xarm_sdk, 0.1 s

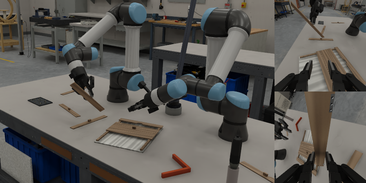R 523 -183 192, 11 68 -73, 47 -68 -56, 28. L 471 99 182, -1 -85 -53, -100 -2 5, 42. Camera 1555 1042 698, -72 -62 -29, -66 75 3
right.set_servo_cartesian([523.3, -183.3, 192.1, -142.2, -23.2, 17.6])
right.set_gripper_position(277)
left.set_servo_cartesian([471.2, 98.7, 181.5, 174.6, -58.1, -84.5])
left.set_gripper_position(415)

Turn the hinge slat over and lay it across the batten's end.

right.set_servo_cartesian([512.0, -139.1, 200.5, -144.1, -33.6, 28.9])
right.set_gripper_position(13)
left.set_servo_cartesian([473.3, 99.8, 182.4, 180.5, -60.0, -90.4])
